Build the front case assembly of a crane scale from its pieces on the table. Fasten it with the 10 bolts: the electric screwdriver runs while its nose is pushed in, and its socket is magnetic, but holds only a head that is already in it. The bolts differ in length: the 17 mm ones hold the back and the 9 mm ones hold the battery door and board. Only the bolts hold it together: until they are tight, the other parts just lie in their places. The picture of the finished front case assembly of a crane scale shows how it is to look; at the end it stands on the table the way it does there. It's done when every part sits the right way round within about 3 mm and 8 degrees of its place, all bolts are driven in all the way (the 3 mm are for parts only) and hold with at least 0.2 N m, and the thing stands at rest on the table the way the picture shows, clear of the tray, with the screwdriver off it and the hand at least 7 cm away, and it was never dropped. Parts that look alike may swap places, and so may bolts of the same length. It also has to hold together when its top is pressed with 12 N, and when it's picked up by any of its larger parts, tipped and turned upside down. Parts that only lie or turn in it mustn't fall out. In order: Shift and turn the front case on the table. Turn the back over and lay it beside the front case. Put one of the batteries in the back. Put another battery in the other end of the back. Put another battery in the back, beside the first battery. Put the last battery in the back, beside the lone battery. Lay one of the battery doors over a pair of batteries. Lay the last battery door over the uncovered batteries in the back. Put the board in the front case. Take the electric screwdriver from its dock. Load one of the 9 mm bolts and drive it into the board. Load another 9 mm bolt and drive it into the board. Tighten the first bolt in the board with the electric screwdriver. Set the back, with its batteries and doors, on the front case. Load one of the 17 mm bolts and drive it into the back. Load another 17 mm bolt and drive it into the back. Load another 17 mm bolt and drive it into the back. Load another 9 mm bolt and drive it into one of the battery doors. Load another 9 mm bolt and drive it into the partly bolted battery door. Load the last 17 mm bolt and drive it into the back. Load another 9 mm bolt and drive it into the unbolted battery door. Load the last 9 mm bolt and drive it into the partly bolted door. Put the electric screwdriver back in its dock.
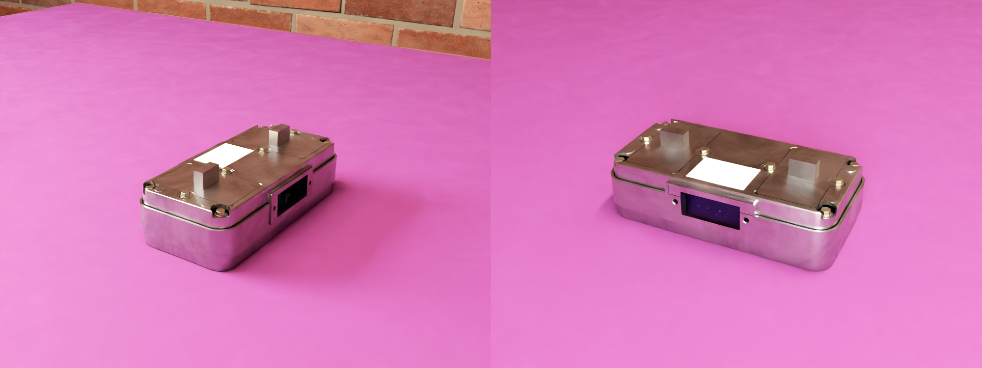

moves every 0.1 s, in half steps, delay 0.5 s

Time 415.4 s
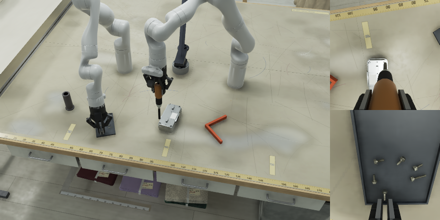C546 R416824524505596473598500519006e412680587 L489764532500600500407500537036e551673578

R498504500500500500495
hold
hold
hold
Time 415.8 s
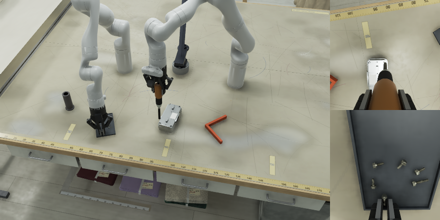C546 R416826524505596473598500519006e412681586 L489764532500600500407500537036e551673578

R500504502
hold
hold
hold
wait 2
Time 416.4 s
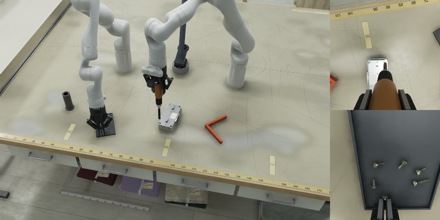C546 R416826524505596472598500519002e412681586 L489764532500600500407500537036e551673578

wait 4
R500500502502502498500
R500490502504506491500
R502474502506516482500
R506454501510526471500
R520448506516534462500
R538456514523540454500
R558468520529540453500
R571480525532540452500
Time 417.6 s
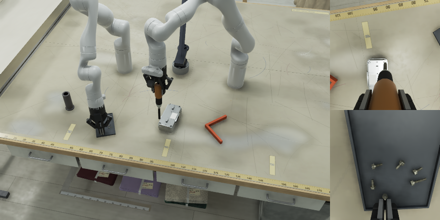C546 R416824525509596475599494513002e408681587 L489764532500600500407500537036e551673578

R578486528535540455500
R581492532540540457500
R582490529542538458500 L500494502
R581490532546536459500 L500490508
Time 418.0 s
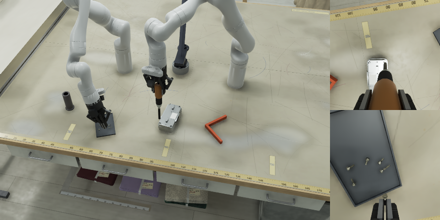C546 R422815527529594482594469487002e401680592 L489764532500600500407500537036e551673578

R580488530549534463500 L498480519
R582488529552530464500 L497472531
R584490531554528466500 L494464540
R581492532556526467500 L495462544
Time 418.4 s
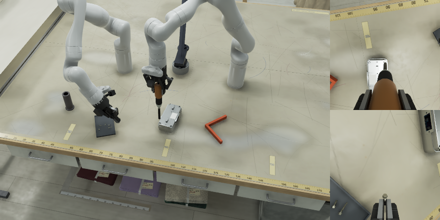C546 R438812533554584495572451451002e396685589 L489764532500600500407500537036e551673578

R579492532557522469500 L494460546
R576490530558518473500 L496460546
R571490527548512477500 L495466544
R560490522530506485500 L498478537
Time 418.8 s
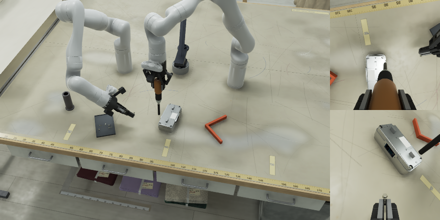C546 R458810540576565508540463416002e393695580 L488759538500600500407500537036e553670582

R546490514513504493500 L500494527
R535492509 L501508512
R522494506500500500500 L500512502
hold
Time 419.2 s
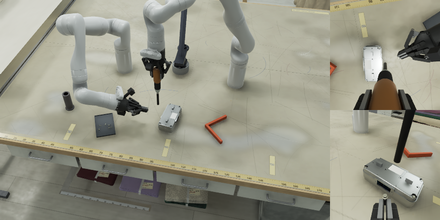C546 R474807547588543519524495403002e394706571 L487751548500600499407500537036e555667587

L500500500
hold
hold
hold
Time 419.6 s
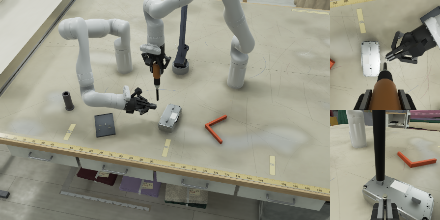C546 R481806549590539520522500402002e396707570 L487752551500600500407500537036e555666589

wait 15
L500498498
L497502497
L496506493
L496510493
L498510492
L497508495
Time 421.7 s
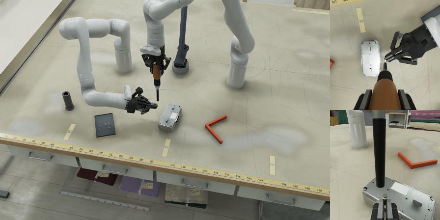C546 R482806549590539520522499403002e397706570 L487752551500600500407500537036e555666589

L497506497
L500504500
L500504502
R500498500
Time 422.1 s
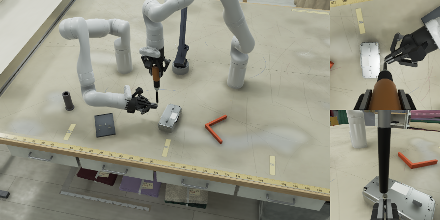C546 R482806549590539520522499403002e397706570 L486754550500600500407500537036e554667588

hold
hold
hold
L500500500
